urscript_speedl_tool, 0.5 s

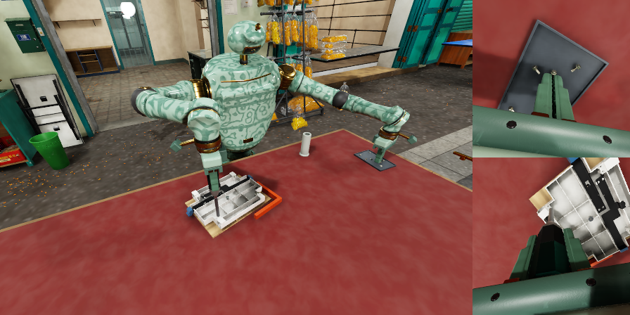R -86 409 488, 0 100 0, -25 0 97, 33. L 627 583 813, -1 100 0, -80 0 -60, 2. Base. Camera 598, -3 55 83, 100 5 0

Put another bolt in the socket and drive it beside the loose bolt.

speedl(in_tool([-0.001, -0.001, -0.004, 0.00, 0.00, 0.00]), a=5) # right
rq_move(255) # right
speedl(in_tool([0.000, 0.000, 0.000, 0.00, 0.00, 0.00]), a=5) # left
rq_move(254) # left
set_base([0.000, 0.000, 0.000])
